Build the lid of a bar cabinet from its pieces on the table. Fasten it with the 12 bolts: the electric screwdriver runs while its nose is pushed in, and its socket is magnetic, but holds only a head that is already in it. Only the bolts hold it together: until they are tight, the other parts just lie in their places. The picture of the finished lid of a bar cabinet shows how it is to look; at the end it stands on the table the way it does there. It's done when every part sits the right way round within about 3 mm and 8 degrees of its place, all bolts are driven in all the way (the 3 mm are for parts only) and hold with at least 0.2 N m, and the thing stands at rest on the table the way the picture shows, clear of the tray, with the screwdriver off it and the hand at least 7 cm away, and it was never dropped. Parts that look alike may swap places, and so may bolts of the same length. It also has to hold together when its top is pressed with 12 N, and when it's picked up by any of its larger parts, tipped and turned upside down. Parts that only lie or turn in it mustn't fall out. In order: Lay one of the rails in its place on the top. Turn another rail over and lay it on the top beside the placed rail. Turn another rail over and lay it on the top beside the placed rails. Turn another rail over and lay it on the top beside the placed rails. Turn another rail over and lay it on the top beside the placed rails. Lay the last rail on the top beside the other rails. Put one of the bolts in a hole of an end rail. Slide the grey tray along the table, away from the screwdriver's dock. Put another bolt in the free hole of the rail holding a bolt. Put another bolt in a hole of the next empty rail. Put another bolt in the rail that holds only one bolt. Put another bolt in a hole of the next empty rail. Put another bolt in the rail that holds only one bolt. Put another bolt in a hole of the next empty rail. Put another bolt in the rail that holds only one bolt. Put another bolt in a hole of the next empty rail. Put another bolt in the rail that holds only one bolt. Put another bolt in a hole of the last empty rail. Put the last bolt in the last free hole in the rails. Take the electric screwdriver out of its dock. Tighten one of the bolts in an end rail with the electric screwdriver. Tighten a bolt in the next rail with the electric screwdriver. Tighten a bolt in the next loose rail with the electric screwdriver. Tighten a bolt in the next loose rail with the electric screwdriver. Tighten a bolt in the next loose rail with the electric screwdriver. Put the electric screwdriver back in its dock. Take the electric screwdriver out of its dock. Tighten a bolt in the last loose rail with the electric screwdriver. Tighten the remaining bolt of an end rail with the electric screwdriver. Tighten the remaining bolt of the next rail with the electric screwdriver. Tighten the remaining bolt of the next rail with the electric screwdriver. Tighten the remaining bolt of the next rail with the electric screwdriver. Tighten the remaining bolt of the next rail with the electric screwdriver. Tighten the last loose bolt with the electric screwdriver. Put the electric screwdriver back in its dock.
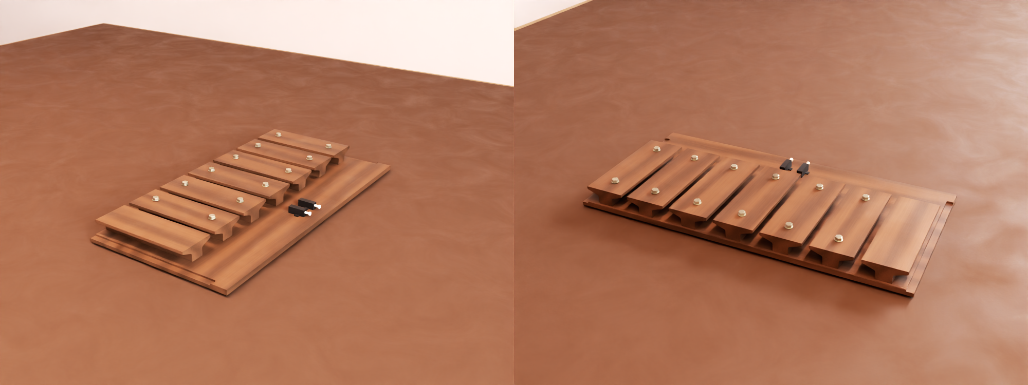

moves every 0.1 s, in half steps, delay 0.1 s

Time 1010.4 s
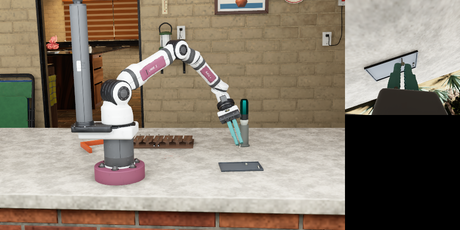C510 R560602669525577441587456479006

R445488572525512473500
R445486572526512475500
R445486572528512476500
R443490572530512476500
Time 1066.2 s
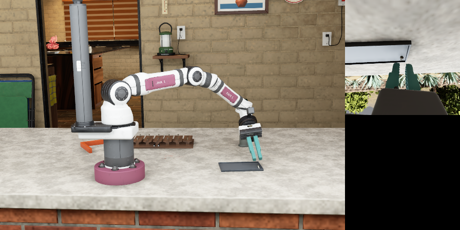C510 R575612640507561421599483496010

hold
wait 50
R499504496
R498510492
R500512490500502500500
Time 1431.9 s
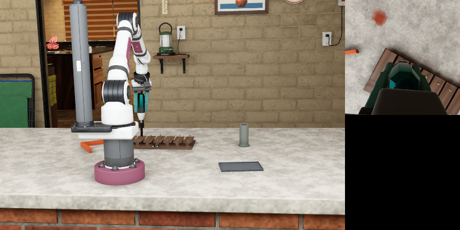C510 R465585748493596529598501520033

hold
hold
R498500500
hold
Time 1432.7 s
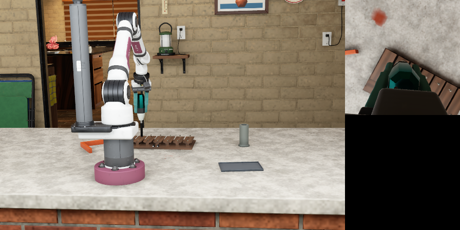C510 R465586748494595529598501520033

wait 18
R500504500
hold
R502506500500500502500
R504506497
R504504497503500504500
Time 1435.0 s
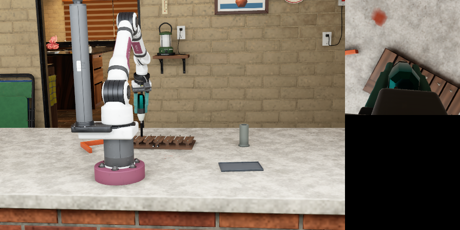C510 R466586748492595530598501520033

R504504497503502504500
R504506497501504504500
R504506497501500504500
R504506499501500504500
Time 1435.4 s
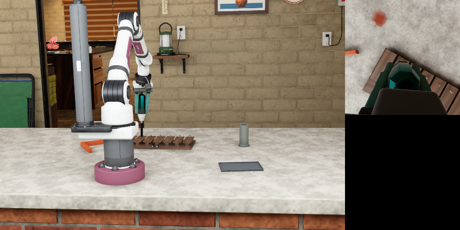C510 R466586747490594532598504520033

R504506499501500504500
R502508498503500504500
R502508498
R504508497502500502500
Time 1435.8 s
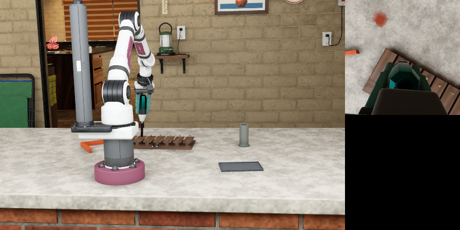C510 R467587747488593533598506520033

R504508497501500504500
hold
R500510498
R500510498
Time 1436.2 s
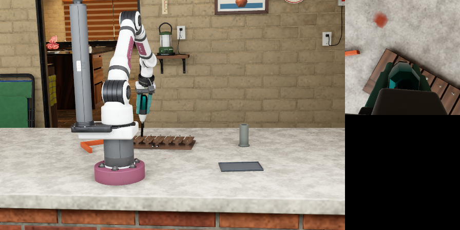C510 R467587747486593534598507520033

R502512498
R500512498
hold
R500514498
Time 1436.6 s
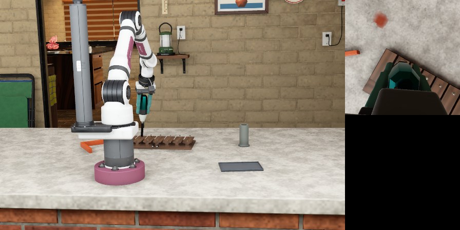C510 R467587747486593535598507520033

R500514498
hold
R500516498
hold
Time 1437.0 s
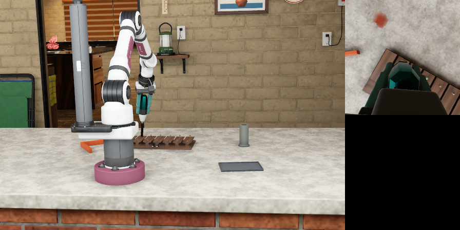C510 R467587747486593535598507520033

hold
hold
hold
hold
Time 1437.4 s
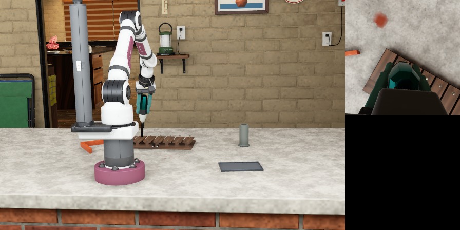C510 R467587747486593535598508520033

hold
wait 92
R498514498
R498508498
R500502500496498499500
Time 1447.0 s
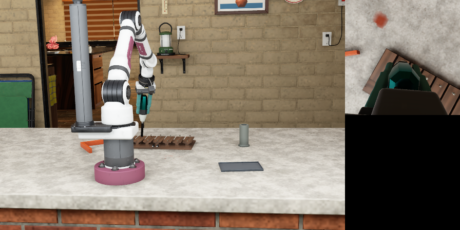C510 R467587747486593535598507520033

R500498500
R502498500496498501500
R506500499499498504500
R512504498500500510500
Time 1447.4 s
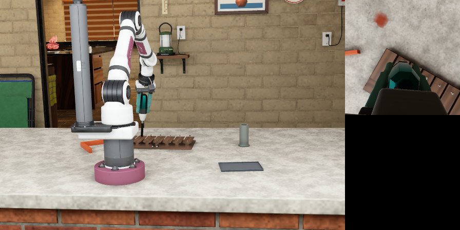C510 R468586747485593533597508521033

R516504499498500513500
R518504498499500515500
R520506498499500515500
R520506498499500515500
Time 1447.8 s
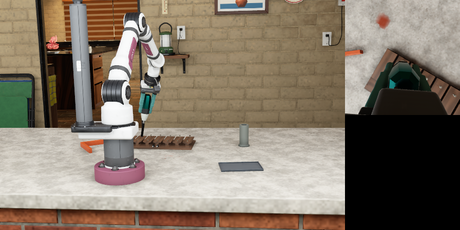C510 R471586747474590534596519521033

R520506498499500515500
R520506498499500515500
R518506500498500513500
R516504501498500511500
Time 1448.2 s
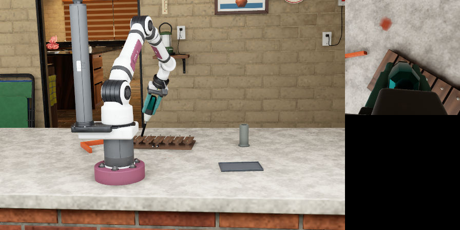C510 R474587747462586534592532522033

R512500500499500504500
R508494500500500500500
R504482499500502498500
R500472500499504494500
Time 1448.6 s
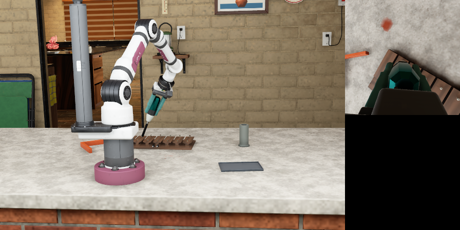C510 R477587747458584534591536522033

R498474500495506487500
R496478503494510481500
R496484503493512477500
R496486503493512473500
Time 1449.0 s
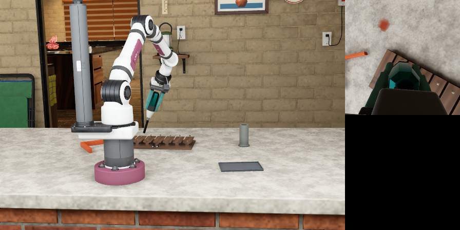C510 R476583747468589533594528517033

R494490503493512475500
R494494503495512476500
R494496503496510478500
R496496503497508482500
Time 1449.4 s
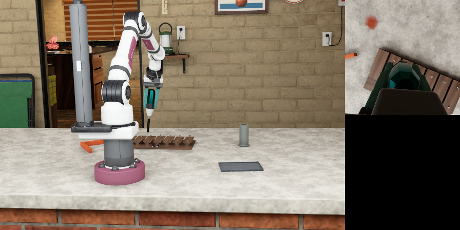C510 R475581747490595530599509506033

R498500502498506488500
R498502502499504494500
hold
hold
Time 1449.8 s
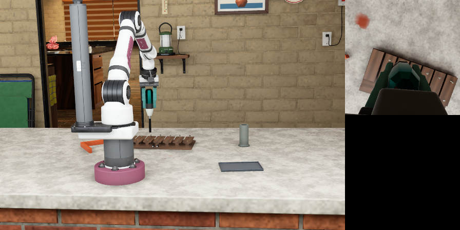C510 R475581748499596528600501502033

hold
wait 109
R502500498
R504502497
R503502495
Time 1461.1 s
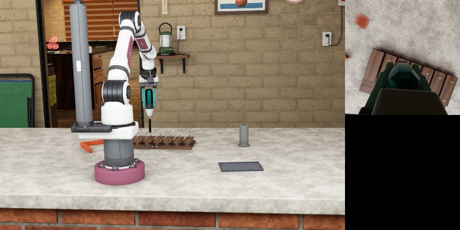C510 R475581747498596529600501502033

R501502494
R501502496
R502502498
R500502498
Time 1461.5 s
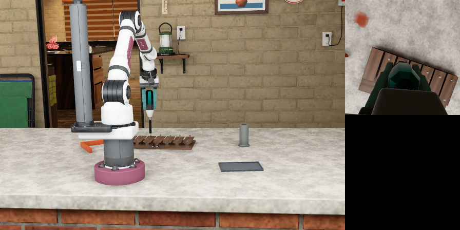C510 R476582746498596529600501502033

R500502500
R500502500
R500502500
hold
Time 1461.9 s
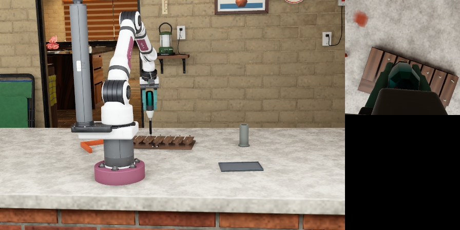C510 R476583746498596529600501502033

R500500500
R500502500
R498502498
R498502498
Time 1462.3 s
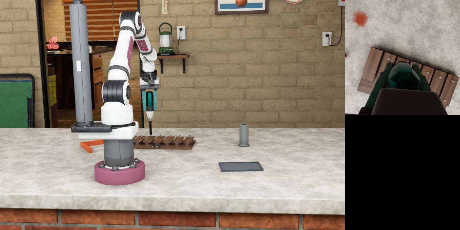C510 R476584746499596528600501502033

hold
hold
hold
hold
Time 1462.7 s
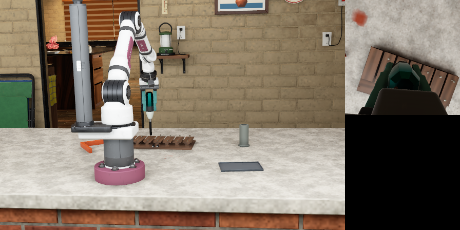C510 R476584746499596529600500502033

hold
hold
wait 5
R500500500
R502500500
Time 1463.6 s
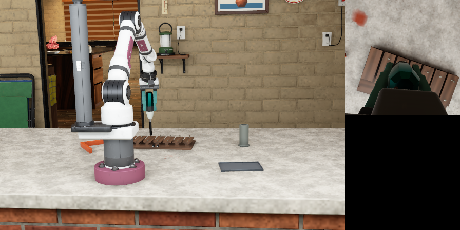C510 R476584746499596529600500502033

hold
R502502502
R502502502
R500504500
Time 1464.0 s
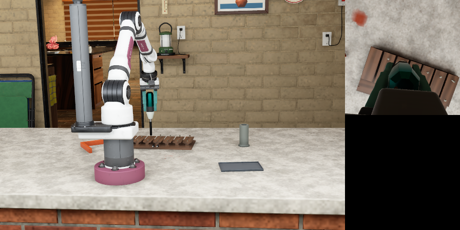C510 R476584746498596528600501502033

R500506500
R500506500
R500508500
hold
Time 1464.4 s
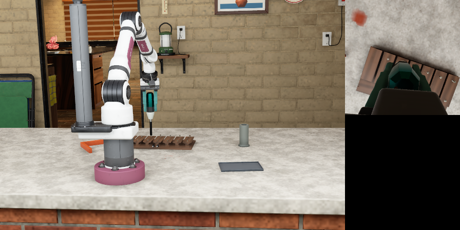C510 R476585746498596529600501502033

hold
R500506500
hold
R500508502
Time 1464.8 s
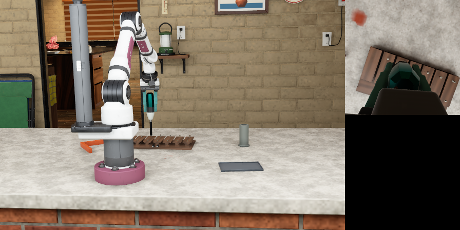C510 R476585746498596529600501502033

R500508500
hold
hold
hold
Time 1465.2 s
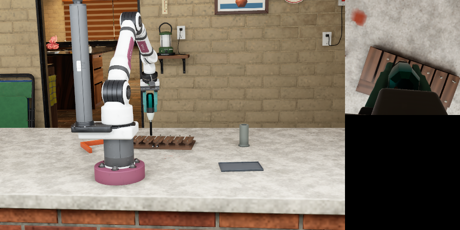C510 R476585746498596529600501502033

hold
R498508500
hold
hold
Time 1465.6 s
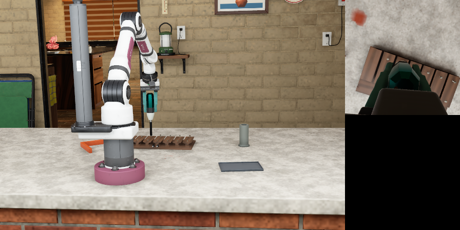C510 R476585746499596528600501502033

R500506500
hold
hold
hold
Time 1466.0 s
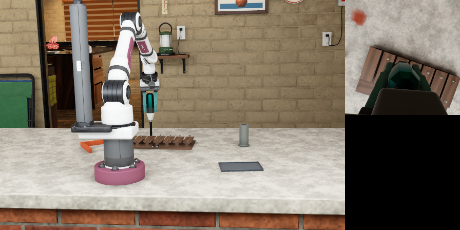C510 R476585746498596528600501502033

hold
hold
hold
hold
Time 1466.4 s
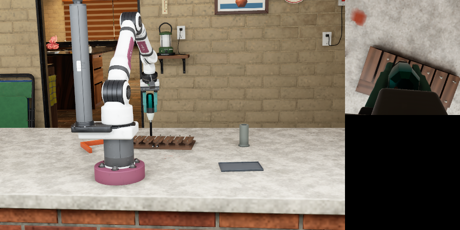C510 R476585746498596528600501502033

hold
hold
hold
hold
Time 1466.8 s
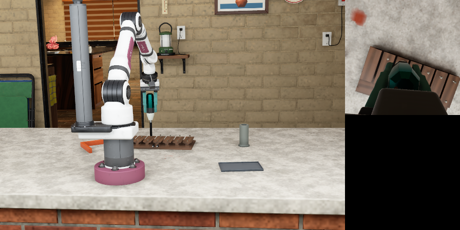C510 R476586746498596528600501502033

hold
hold
hold
R500506500
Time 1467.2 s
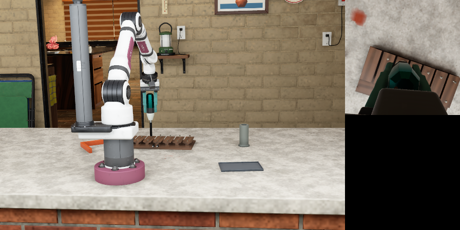C510 R476586746498596528600501502033

R500508500
hold
R500508498502500502500
R502508498
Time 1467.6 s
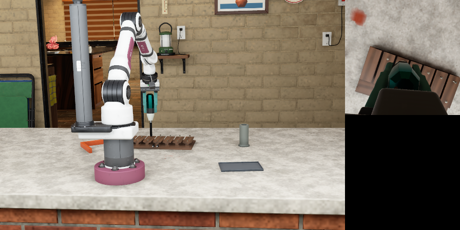C510 R476586746498596529600501502033

R502508498
R502508500502500502500
R504508497
R504508497502500502500
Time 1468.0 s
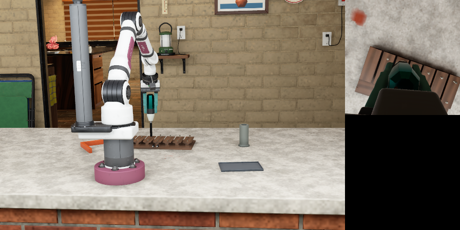C510 R476586746497595530600502502033

hold
R502510500500500502500
R502510500
R502510498502502502500
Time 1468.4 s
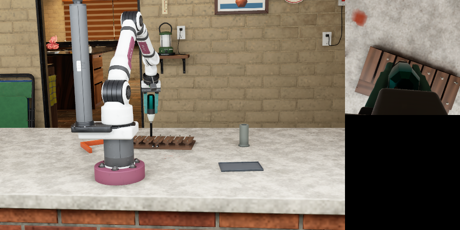C510 R477586746495595531600504502033

hold
R502510498
hold
hold
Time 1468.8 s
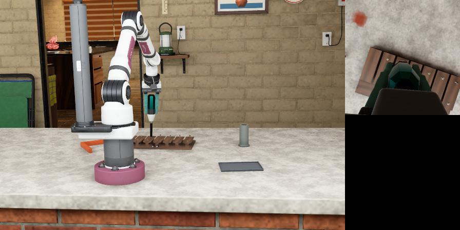C510 R477587745495594533600505502033

R502510500
hold
R502510500
hold
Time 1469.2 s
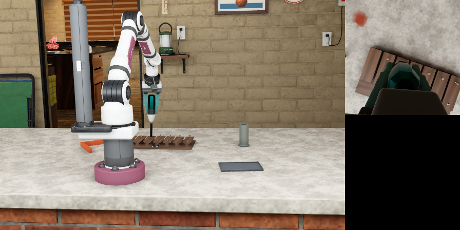C510 R477587745494594532600505503033

R500512498
R500514500500500498500
hold
hold
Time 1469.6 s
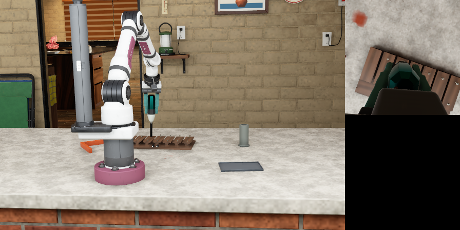C510 R477587745495594532600505502033

hold
hold
hold
hold
